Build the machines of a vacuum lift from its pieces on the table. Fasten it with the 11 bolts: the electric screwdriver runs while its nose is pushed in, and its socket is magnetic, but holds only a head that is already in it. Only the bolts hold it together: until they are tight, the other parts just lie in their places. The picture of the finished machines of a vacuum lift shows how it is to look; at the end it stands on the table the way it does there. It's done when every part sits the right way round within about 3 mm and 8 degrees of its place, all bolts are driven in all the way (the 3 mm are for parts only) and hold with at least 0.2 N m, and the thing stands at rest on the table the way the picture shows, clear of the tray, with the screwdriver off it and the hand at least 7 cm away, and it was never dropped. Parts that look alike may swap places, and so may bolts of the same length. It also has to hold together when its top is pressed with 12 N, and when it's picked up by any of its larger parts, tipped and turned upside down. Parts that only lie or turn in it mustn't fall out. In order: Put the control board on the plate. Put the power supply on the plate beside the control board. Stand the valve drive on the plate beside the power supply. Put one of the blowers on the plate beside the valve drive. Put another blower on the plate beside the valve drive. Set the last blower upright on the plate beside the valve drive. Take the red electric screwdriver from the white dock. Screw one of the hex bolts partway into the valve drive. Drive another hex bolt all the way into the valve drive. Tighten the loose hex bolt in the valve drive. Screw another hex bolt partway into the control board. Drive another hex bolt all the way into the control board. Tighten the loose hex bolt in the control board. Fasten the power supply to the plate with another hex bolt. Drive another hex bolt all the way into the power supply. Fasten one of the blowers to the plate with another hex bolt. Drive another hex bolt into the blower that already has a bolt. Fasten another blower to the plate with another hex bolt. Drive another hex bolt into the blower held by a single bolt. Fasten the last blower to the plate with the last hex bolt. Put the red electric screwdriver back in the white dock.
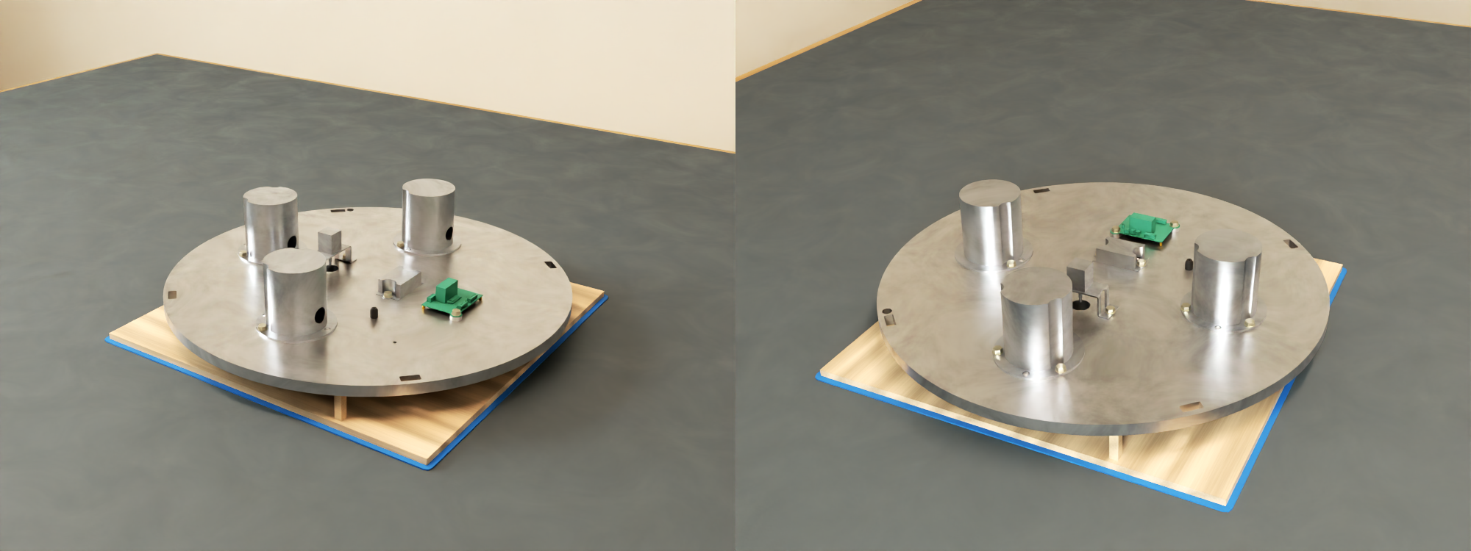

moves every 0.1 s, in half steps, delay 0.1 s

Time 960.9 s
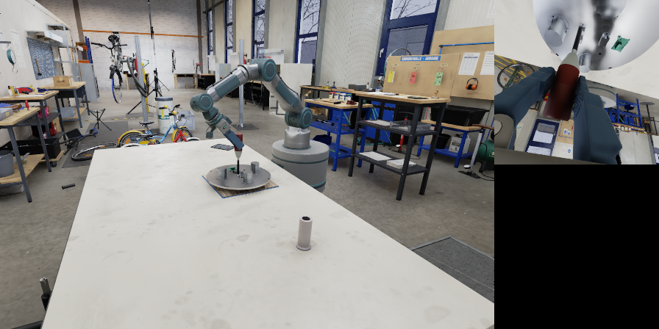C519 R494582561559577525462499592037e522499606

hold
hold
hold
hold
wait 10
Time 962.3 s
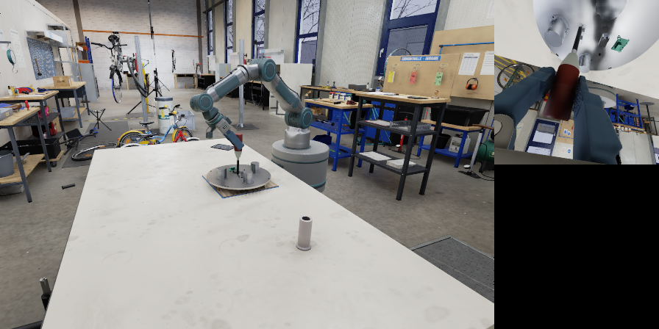C519 R494582561559577525462499592037e521499606

hold
hold
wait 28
R501498503
R500502504
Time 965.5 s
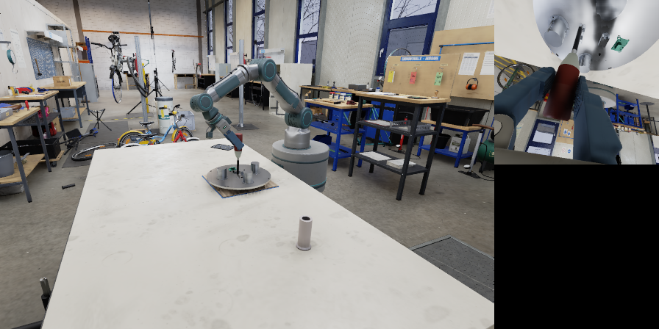C519 R494582561558577525462499592037e521499606

R502504505
R502506505
R501506503
R501504503
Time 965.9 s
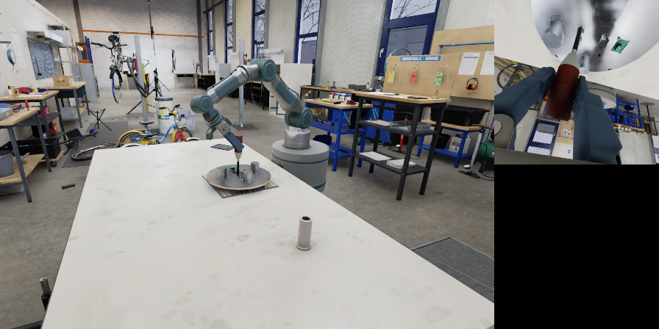C519 R494584561559577525462499592037e521500606

R501500503
hold
R501500503
hold
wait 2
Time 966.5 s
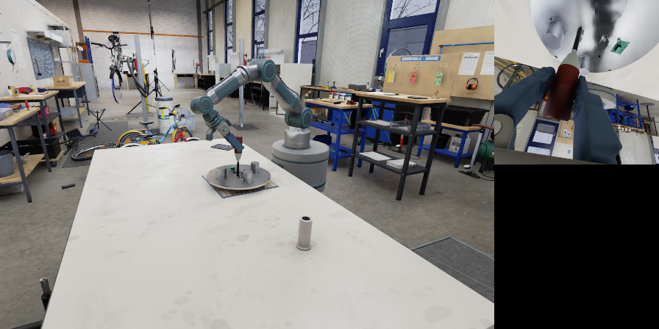C519 R494585561559577525462499592037e521500605

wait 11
R503496503
R503494503
R503492503
R502492505
hold
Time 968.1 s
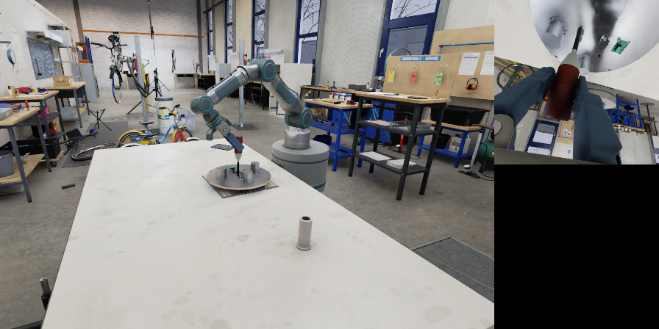C519 R494584561559577525462499592037e521500605

R500498506
R500500504
hold
hold
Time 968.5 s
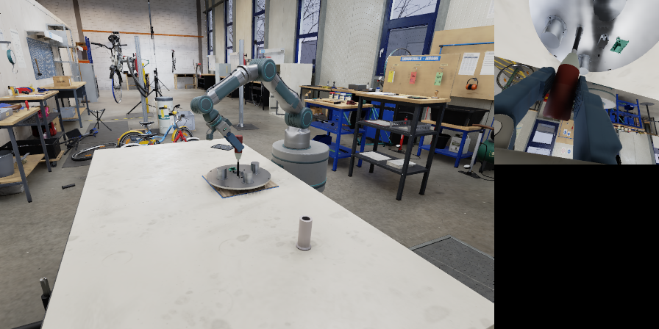C519 R494585562558577525462499592037e521499606

R503498503
hold
hold
hold
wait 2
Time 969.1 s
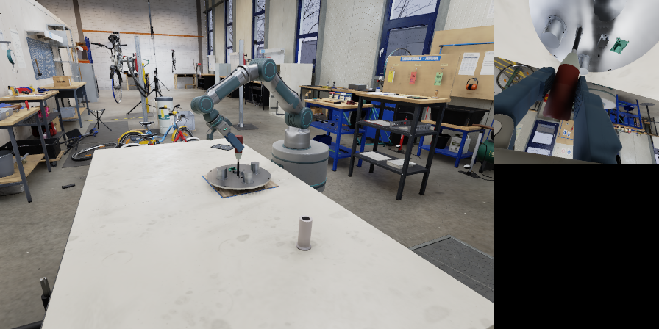C519 R494585562558577525462499592037e521499606

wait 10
R502496501
R502492501
R501490503
hold
hold
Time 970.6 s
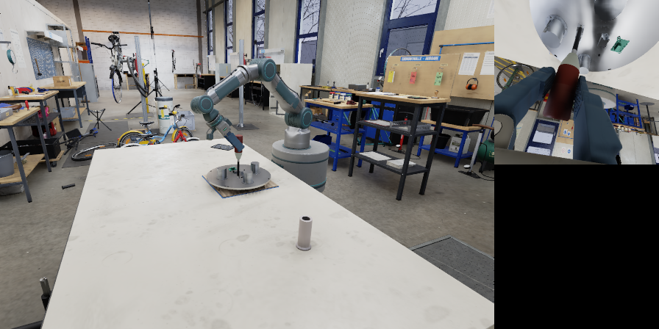C519 R494584562558577525462499592037e521499606

R501498503
R501500503
R501502503
R499500502
